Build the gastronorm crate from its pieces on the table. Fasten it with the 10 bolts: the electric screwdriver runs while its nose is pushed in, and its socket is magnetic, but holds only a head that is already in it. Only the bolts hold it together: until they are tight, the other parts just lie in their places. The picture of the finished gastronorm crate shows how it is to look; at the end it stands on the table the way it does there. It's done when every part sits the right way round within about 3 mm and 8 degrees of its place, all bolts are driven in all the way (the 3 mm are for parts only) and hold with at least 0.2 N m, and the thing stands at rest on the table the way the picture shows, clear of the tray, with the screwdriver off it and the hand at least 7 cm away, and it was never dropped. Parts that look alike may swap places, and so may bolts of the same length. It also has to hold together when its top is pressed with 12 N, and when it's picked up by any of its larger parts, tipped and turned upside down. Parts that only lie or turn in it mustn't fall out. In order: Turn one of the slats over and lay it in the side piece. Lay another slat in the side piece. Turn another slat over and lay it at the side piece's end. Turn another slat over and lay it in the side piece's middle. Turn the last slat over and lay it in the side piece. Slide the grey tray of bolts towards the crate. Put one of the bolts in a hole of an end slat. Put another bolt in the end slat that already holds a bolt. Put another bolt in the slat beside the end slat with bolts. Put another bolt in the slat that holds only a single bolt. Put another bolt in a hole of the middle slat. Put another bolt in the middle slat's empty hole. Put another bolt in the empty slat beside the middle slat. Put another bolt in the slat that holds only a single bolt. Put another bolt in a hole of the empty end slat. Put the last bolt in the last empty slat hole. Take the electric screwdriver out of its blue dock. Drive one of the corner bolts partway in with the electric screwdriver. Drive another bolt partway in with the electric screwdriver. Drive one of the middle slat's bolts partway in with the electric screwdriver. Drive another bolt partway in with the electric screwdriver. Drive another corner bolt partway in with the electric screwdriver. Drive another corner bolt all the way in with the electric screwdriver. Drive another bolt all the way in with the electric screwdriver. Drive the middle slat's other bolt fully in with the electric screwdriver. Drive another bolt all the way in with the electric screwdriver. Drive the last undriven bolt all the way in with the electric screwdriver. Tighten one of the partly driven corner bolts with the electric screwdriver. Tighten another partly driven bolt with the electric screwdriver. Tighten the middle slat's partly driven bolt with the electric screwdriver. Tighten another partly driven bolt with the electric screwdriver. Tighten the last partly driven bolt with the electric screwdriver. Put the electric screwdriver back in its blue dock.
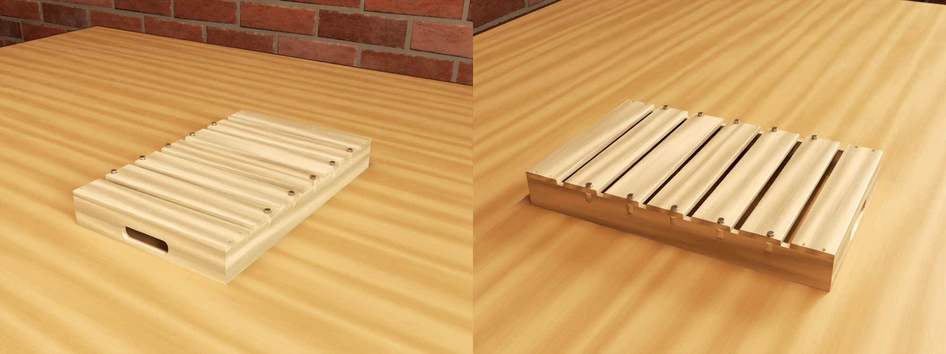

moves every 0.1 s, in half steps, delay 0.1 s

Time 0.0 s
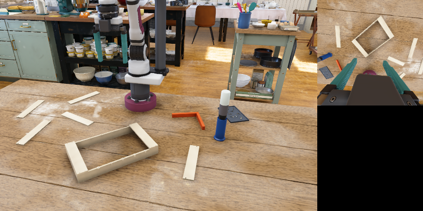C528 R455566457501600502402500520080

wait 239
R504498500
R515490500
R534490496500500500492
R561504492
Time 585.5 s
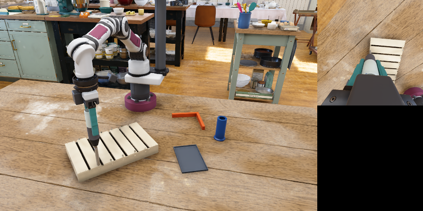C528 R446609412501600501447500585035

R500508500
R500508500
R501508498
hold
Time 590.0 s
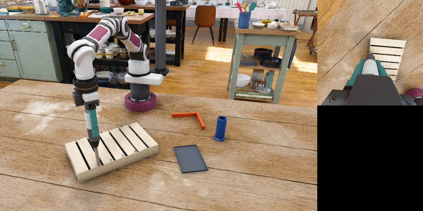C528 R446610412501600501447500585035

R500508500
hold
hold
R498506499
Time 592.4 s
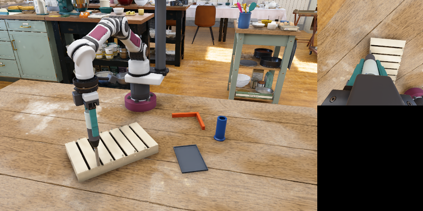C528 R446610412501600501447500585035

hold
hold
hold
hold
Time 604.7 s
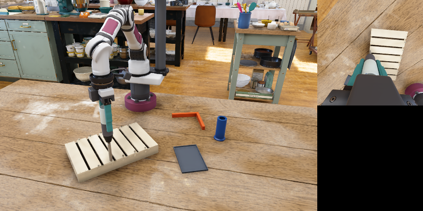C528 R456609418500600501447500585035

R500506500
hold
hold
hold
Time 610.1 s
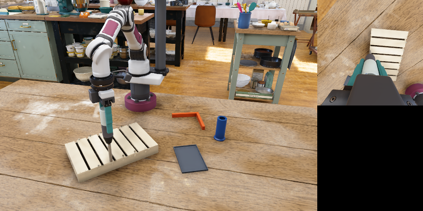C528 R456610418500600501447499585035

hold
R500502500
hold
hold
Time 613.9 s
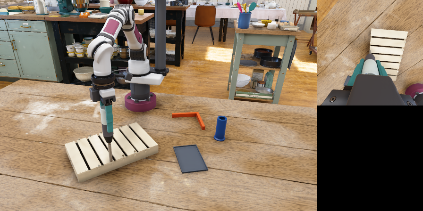C528 R457610418498600500447499585035

R522502511492500514500
R523502513490500513500
R523504513490500513500
R523506511490500513500
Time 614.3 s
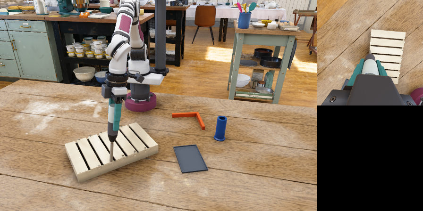C528 R461610421486599492448499585035

R523508511492500514500
R523508513490498513500
R523508513490498513500
R523506513490500513500
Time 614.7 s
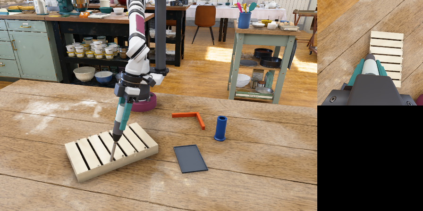C528 R465612423472595484448499585035

R521506513491500512500
R516500508494500509500
R509494506499500504500
R500484500501500498500
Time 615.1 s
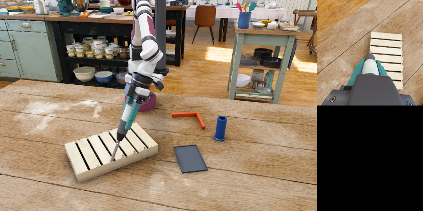C528 R468613425464591479448499585035

R496476500506500491500
R492472499514500480500
R491472496519500469500
R490478494522500461500
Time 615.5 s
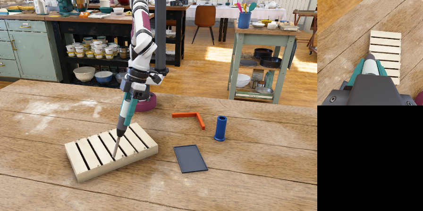C528 R467608425474595486448498585035

R490486494521500463500
R490496492518500471500
R491502494512500481500
R494506498506500491500
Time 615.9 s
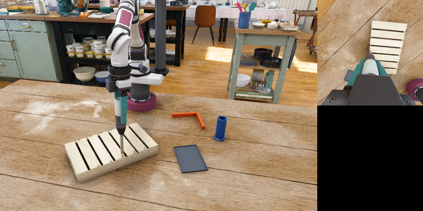C528 R466605424498600500447499585035

R498506499
R500504500
hold
hold
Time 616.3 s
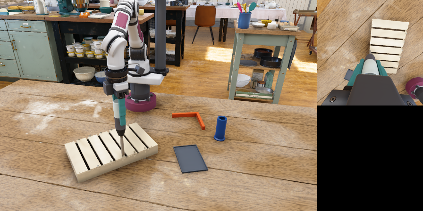C528 R466607424500600501447499585035

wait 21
R498500499
R494500498
R494502498
R498504499
R498504499
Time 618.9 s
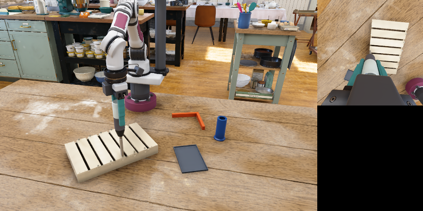C528 R465607423500600501447499585035

R497500497
hold
R501502496
R505502498
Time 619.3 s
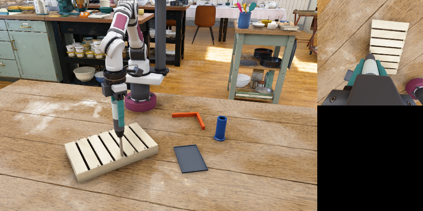C528 R465608423500600501447499585035

R506502500
R506502502
R503502503
R500500504
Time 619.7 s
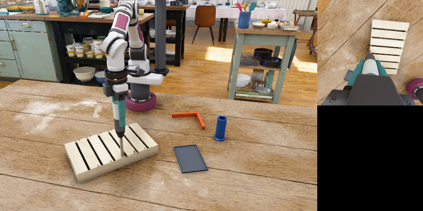C528 R466608423499600501447499585035

R496500505
R495502502
R494500500
R496498499
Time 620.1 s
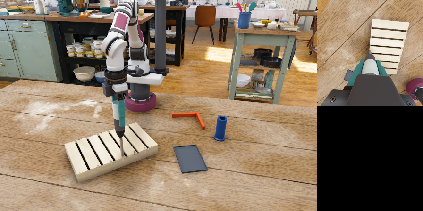C528 R465608424500600501447500585035

R500498500
R503500499
hold
hold
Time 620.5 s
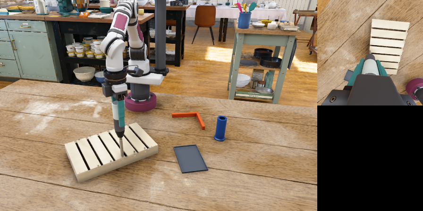C528 R465608423500600501447500585035

hold
hold
hold
hold
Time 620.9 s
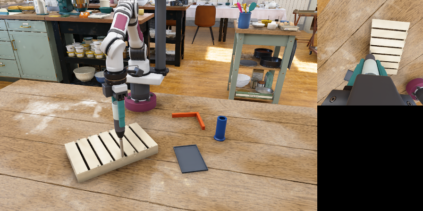C528 R465608423500600501447500585035

hold
R500500500
R500502500
R500506500
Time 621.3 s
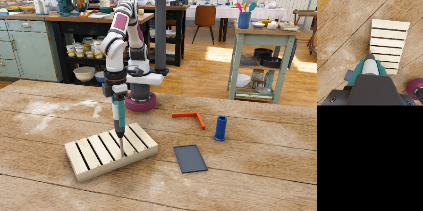C528 R465608423500600501447500585035

R500510500
hold
R500508500
hold
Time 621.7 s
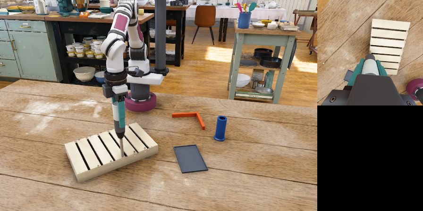C528 R465609423500600501447499585035

hold
hold
hold
hold
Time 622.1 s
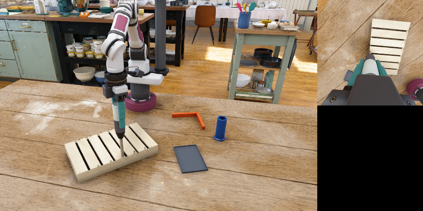C528 R465609423500600501447499585035

hold
hold
hold
R500502500
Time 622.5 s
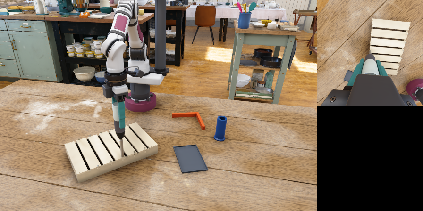C528 R465609423500600501447499585035

R500496500
R500496500
hold
hold
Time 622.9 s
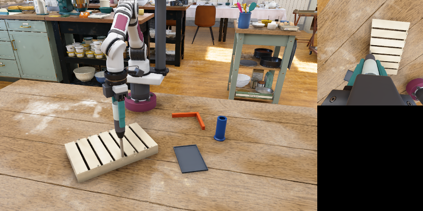C528 R465609423500600501447499585035

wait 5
R499504502
R499510502
R497510501
hold
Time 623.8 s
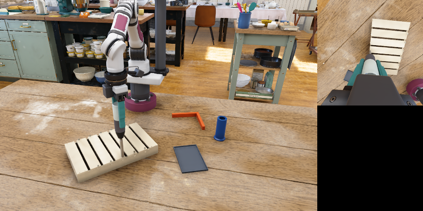C528 R465609423500600500447500585035

hold
R500506500
hold
hold
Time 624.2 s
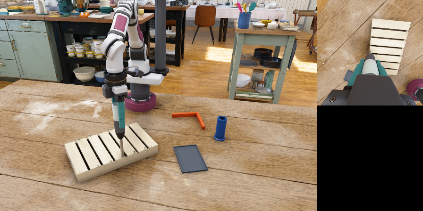C528 R465609423501600501447500585035

R500506500
R500508500
hold
hold
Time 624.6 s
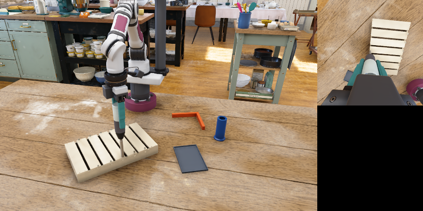C528 R465610423500600501447499585035

hold
hold
hold
hold
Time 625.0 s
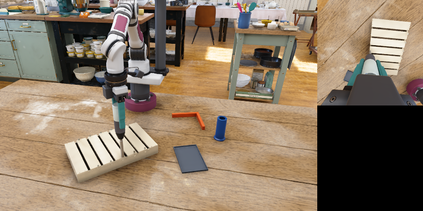C528 R465610423500600501447499585035

R500506500
hold
hold
hold
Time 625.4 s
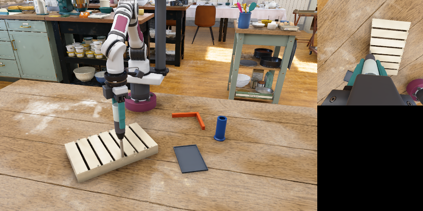C528 R465610423500600501447499585035

hold
R500506500
hold
hold
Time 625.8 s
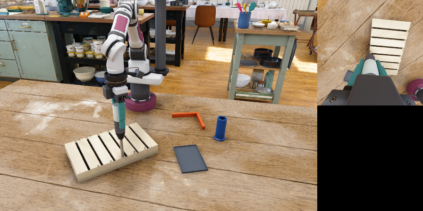C528 R465610423500600501447499585035

R500506500
hold
hold
R500506500
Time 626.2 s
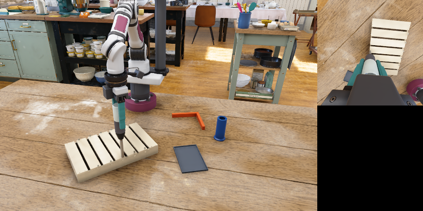C528 R465610423500600501447499585035

hold
hold
R498506499
hold
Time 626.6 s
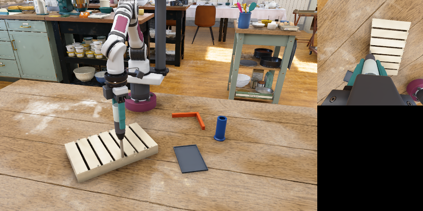C528 R465610423500600501447499585035

R500506500
hold
R500506500
hold
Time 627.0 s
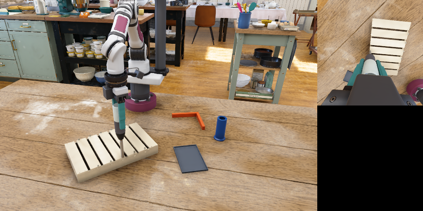C528 R465610423500600501447499585035

hold
hold
R499502502
R499498502
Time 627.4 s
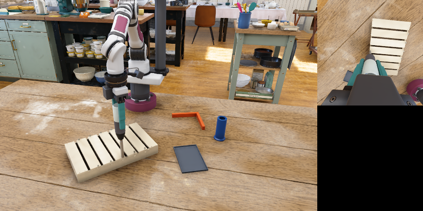C528 R465610423500600501447499585035

R499498502
R500500500
hold
hold
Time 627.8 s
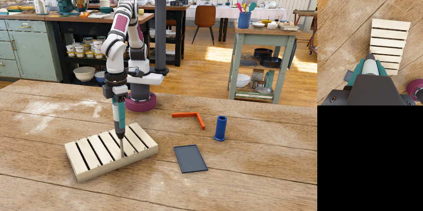C528 R465609423500600501447500585035

hold
hold
hold
hold
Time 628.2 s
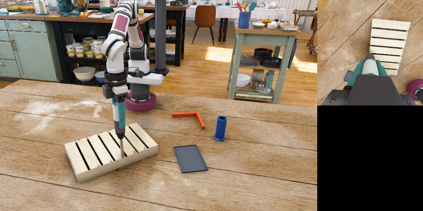C528 R465609423500600501447500585035

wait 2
R500500500
R505500504499500504500
R512500507495500507500
R519500512493500512500
R523502513492500514500
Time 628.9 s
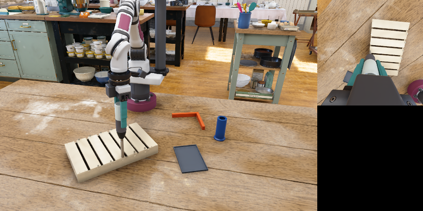C528 R467610424496600498447500585035

R523504513492500514500
R521504513492500514500
R523504513492500514500
R523506513492500516500
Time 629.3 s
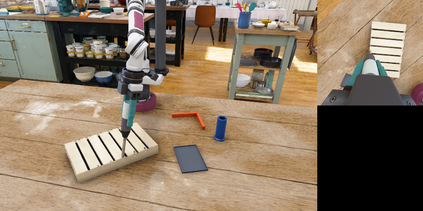C528 R471611427483598490448499585035

R523506513492500516500
R523506513492498514500
R523506513492500514500
R521504513494500510500
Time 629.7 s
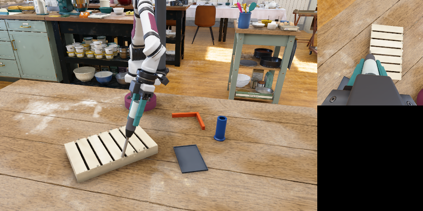C528 R475612429469594483447498585035

R515500510494500509500
R510494506496500505500
R502484501500500500500
R496478499506500491500
